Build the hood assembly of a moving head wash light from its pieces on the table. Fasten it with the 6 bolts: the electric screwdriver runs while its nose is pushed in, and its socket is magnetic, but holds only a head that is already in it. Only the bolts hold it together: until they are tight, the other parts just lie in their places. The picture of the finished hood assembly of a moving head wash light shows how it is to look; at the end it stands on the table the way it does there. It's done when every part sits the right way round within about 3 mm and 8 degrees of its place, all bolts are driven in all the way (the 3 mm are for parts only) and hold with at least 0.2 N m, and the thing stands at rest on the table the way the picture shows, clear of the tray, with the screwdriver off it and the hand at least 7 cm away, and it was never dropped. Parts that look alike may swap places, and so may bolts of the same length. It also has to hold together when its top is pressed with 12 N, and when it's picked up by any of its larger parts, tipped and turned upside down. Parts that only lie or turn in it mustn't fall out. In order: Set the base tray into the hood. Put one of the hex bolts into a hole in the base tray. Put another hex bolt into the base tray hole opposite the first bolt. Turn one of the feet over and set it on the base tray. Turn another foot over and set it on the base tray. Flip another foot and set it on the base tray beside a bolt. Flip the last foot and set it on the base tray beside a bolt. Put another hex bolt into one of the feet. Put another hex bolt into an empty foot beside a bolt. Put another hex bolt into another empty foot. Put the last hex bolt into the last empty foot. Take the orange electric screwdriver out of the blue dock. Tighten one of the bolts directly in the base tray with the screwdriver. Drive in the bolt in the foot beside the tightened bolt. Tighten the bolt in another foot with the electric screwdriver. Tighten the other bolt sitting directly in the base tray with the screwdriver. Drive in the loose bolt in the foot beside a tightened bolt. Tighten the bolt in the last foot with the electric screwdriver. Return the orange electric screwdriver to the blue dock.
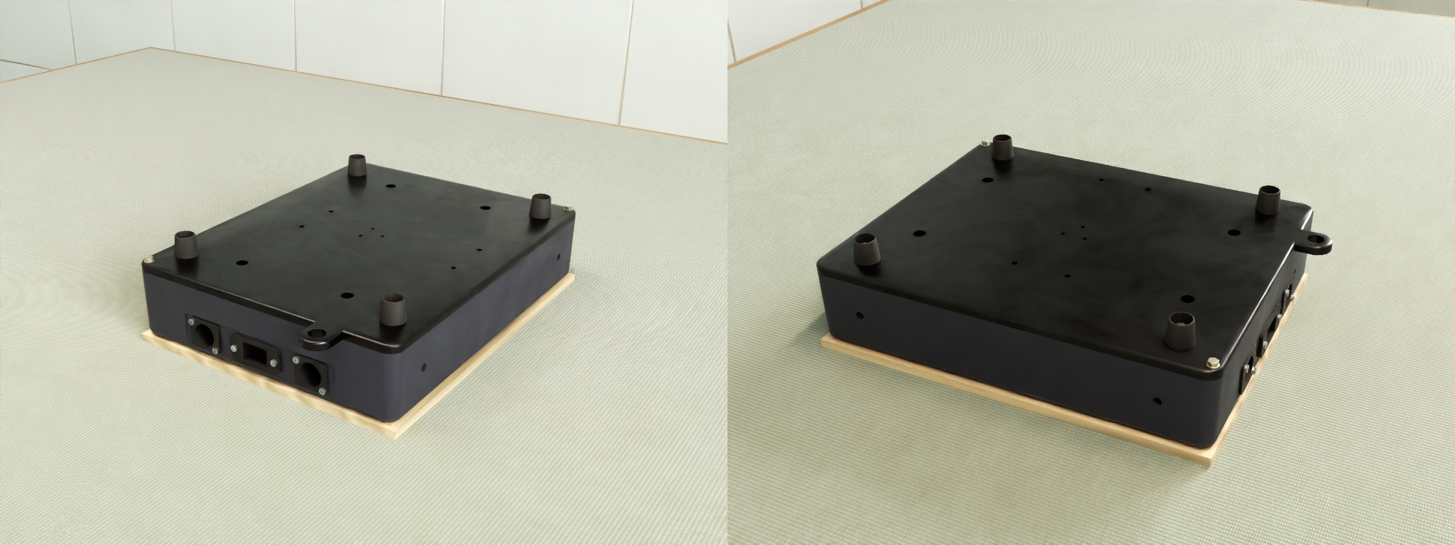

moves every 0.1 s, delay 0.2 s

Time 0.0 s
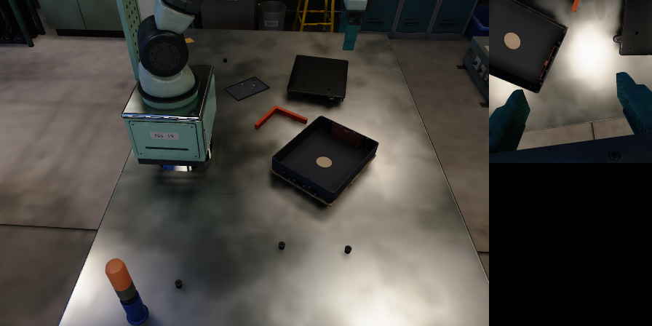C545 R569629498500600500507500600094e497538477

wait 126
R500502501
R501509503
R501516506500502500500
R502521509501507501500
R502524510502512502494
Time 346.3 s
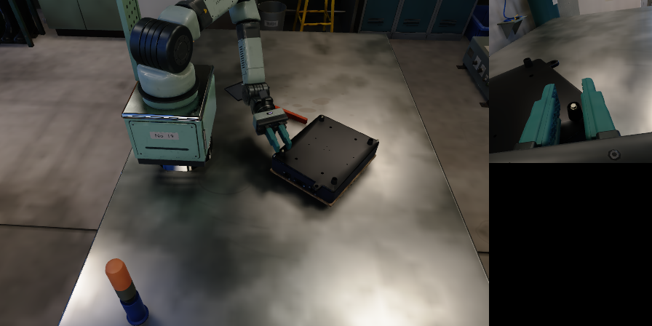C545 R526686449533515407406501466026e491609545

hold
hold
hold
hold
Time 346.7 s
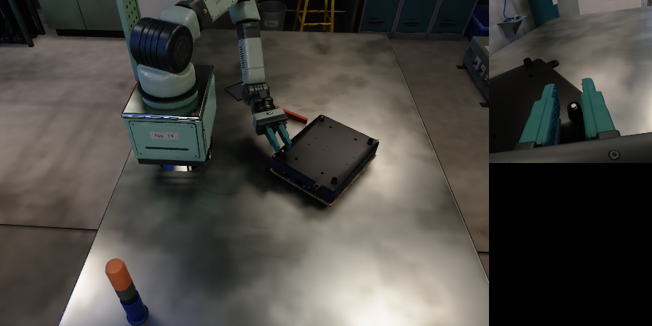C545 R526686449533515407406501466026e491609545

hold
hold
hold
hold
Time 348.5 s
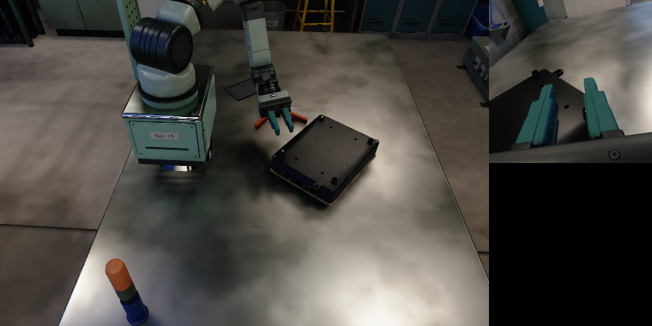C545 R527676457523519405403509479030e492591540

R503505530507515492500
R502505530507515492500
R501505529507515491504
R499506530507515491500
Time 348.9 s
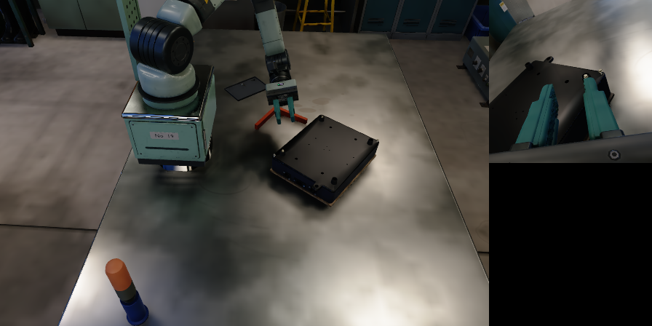C545 R528678471503528404403522503030e497585535

R498505528507515492500
R497505529508515492500
R495505529508515492500
R494504531507515492500
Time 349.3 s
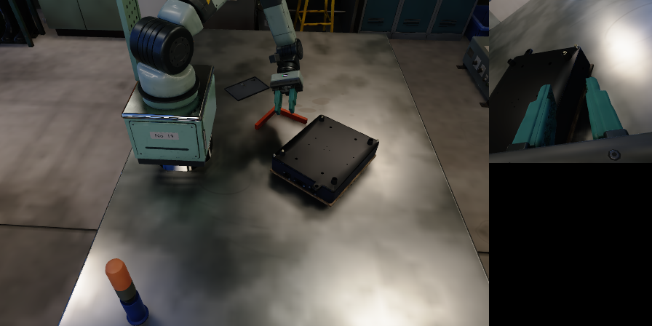C545 R528680485484541410411534531034e501584532

R494503531507515492500
R493503530507515492503
R492503531508515491500
R491503530508515492500
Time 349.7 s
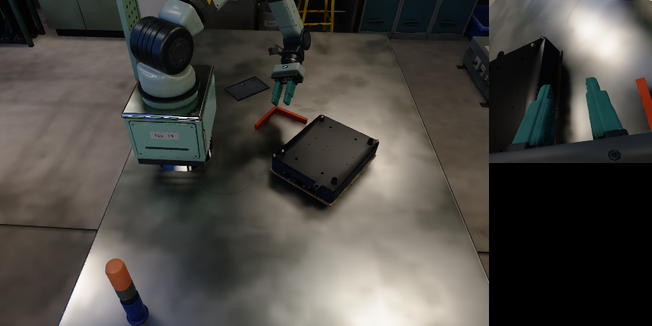C545 R526682497472551419423539551034e501582531

R490503531508515492495
R489503532507515492500
R488504532507515492500
R488505531508515492500
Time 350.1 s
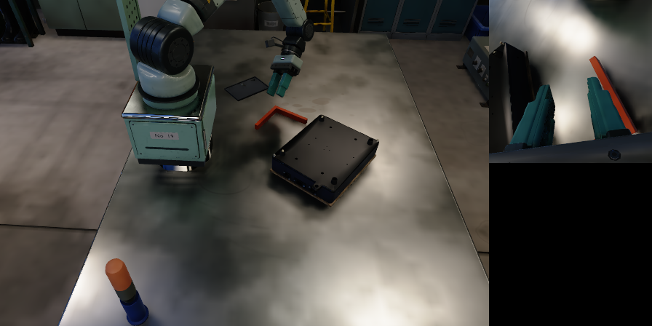C545 R522683511463564433443541571037e501579529

R488505530508515492500
R486505530508515491500
R486505528507515492500
R486505528507515492500
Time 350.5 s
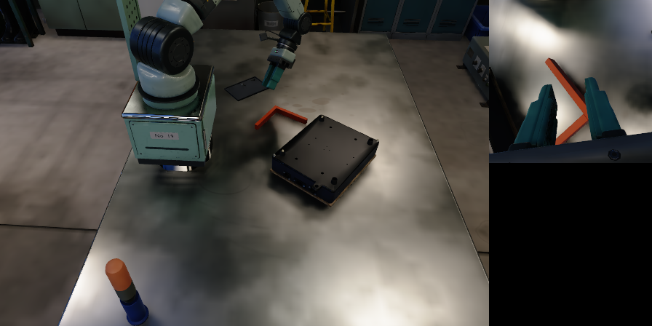C545 R516685527458577452470537588032e498574529

R484506528508515492500
R484506527508515492500e487489502
R483507526508515492500
R483507525508515491500
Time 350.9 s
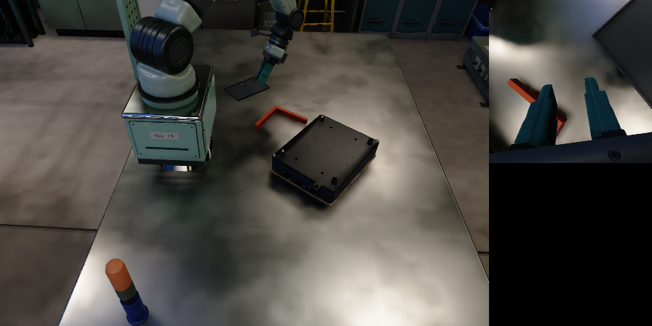C545 R510687538459586469492531595032e495571529

R482507525508515491500
R483507525508515492500
R484508524507515492500
R484510525507515492500
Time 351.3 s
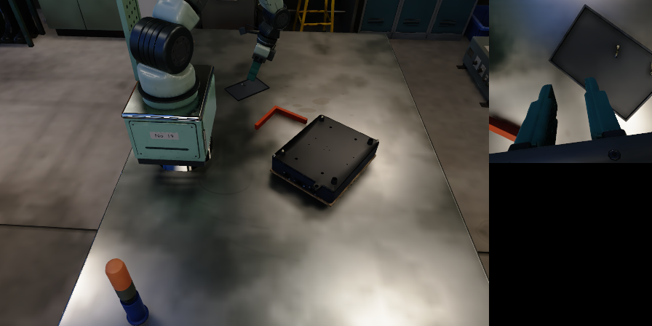C545 R502691549466593488517519597032e489566530

R485513525507514492500
R487518521506511494500
R491522515504506496500
R495521508502503498500
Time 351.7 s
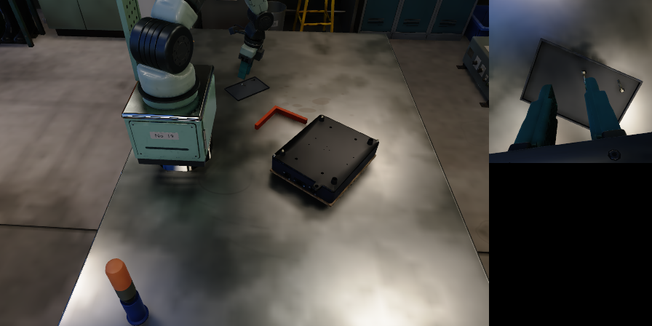C545 R494696561478597506542504591032e485566533

R498516503
R500509501
hold
hold
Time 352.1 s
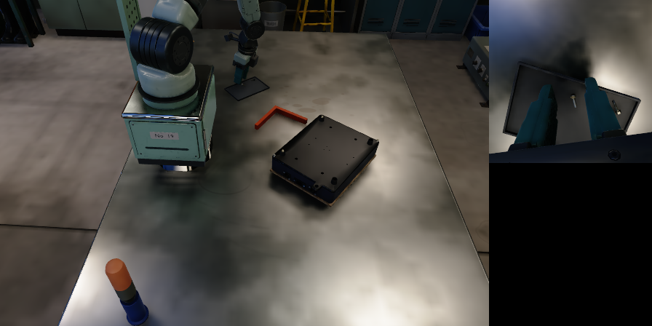C545 R493704564481598509546501589032e486571535

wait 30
R500500500500500500495
R500501499500499500500
R500503499500497499500
R500504500500498499495
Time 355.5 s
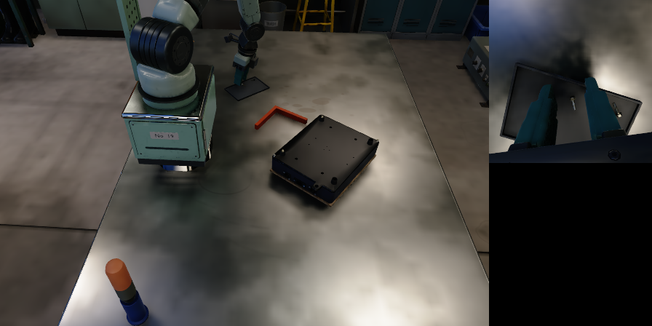C545 R493705564481598509546501589032e487571535

R500504500
R500503500500500500495
R500503500
R500502500500500500497
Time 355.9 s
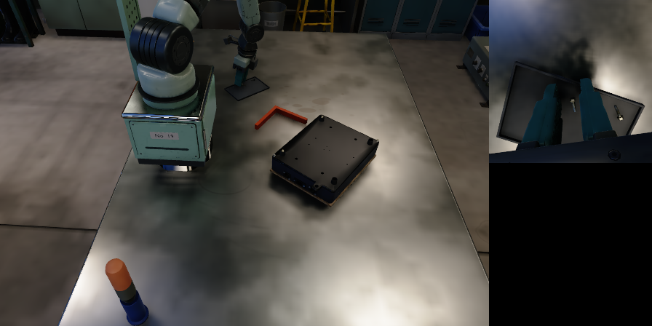C545 R493707564481598509544500590018e487573535

R500502500
R500502500
R500502500
R500502500
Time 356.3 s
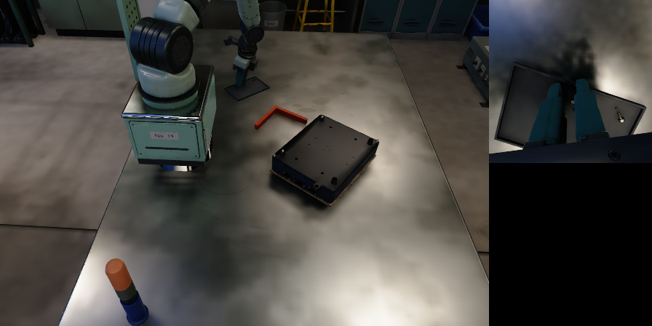C545 R493707564481598509544500590015e488574536

R500500500
hold
R500500500
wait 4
R500500500500500500495
hold
hold
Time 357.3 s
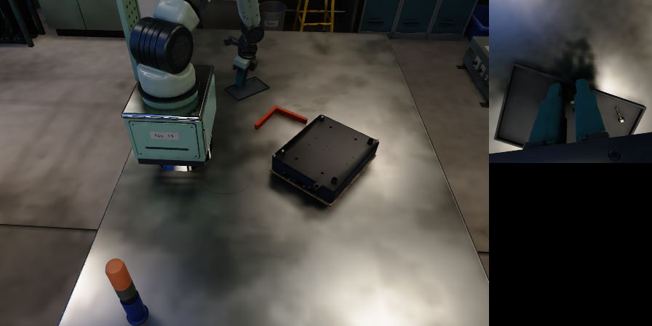C545 R493707564481598509544500590015e488573536

R500500500500500500496
R500500500500500500497
R500500500500500500497
hold
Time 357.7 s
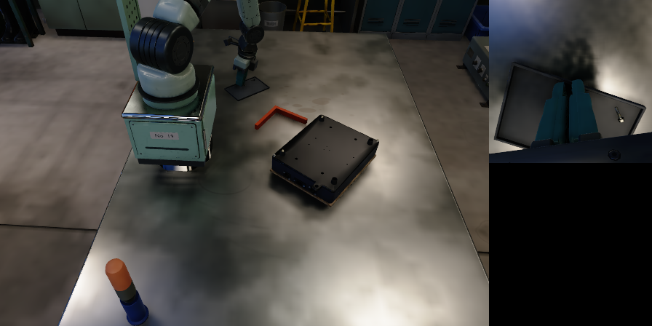C545 R493707564481598509544500590007e487573536

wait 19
R500497500
R500491500
R502483498
R506474494501502501500
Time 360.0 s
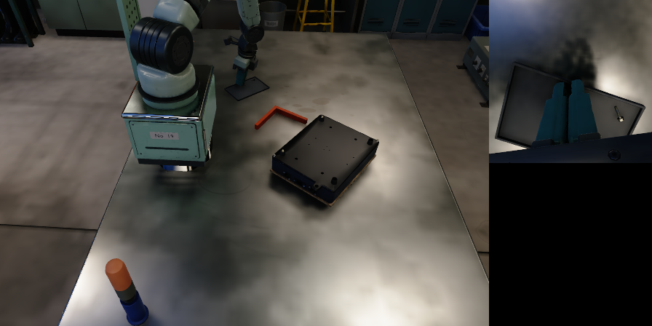C545 R492706564481598509544500590006e487572535

R512470488502505504500
R519470479504509507500
R525474472505512510500
R528481470506513510500
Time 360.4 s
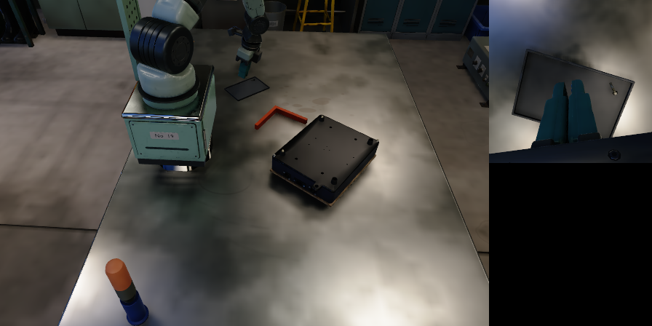C545 R498693559477596514551500586006e491562525

R530486469508513510500
R530489467508513510500
R530490466508513510500
R530490464509514509500
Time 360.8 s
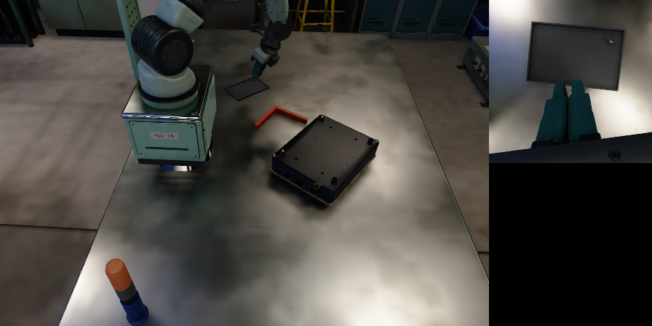C545 R511686545467590530567500574006e507558506

R529491464510514508500
R528492464510514508500e520505459
R528494462510514508500
R528495462510513507500
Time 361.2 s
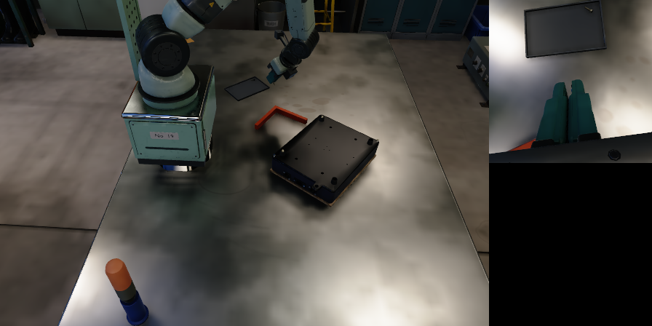C545 R522682531465581547580499560006e516559490

R527496461510513506500
R523497460511514505500
R521498459512514505500
R521498459512513504500
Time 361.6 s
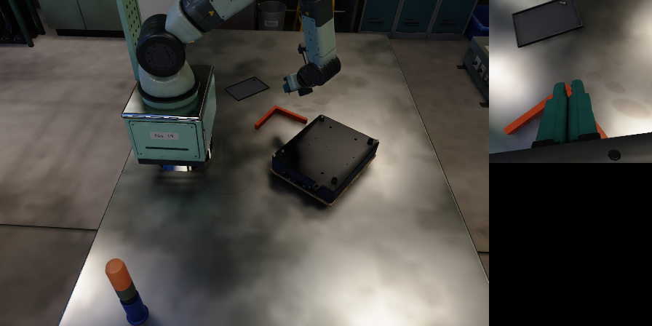C545 R535680512471566569592500540006e525565466

R519497458511513504500
R517497455512514503500
R514497455512514502500
R512496455512513502500
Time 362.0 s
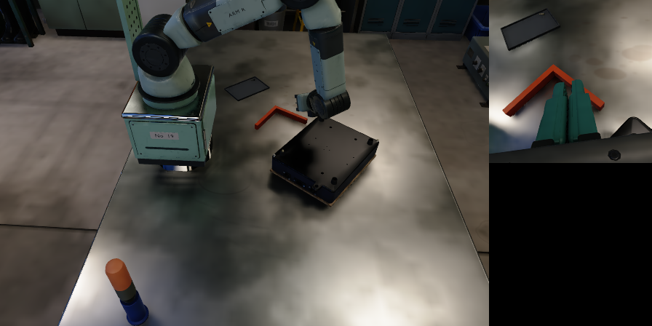C545 R544679492483551584598500520006e527572445

R511496453513514501500
R510497454513514501500
R510498453512514500500
R510498453512513499500
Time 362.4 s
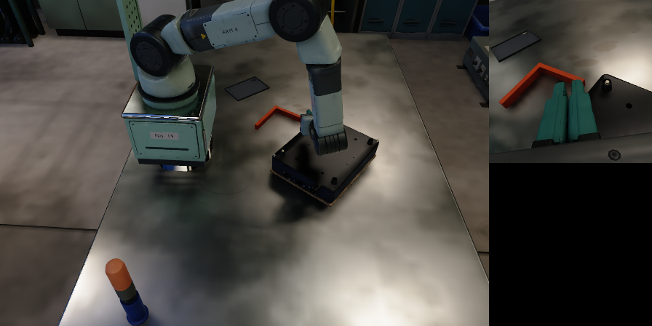C545 R548677474499536593600500501006e525578431

R510498451513514499500
R509498452512514498500
R510499451512514497500e484526469
R511499452512514496500
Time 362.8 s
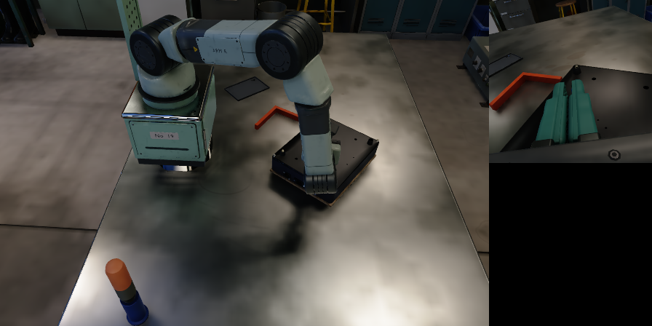C545 R553676453520518597598500480006e519588413

R510500453511513496500
R508503456509510497500
R506507465506507498500
R504512476503504499500
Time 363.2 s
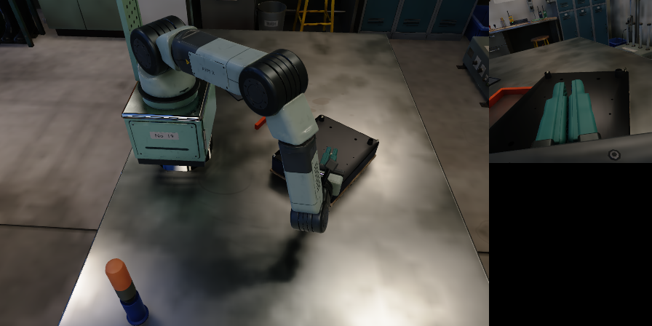C545 R557676432539500592592500461006e511599400

R503515485501502499500
R501513494
R501509499
hold
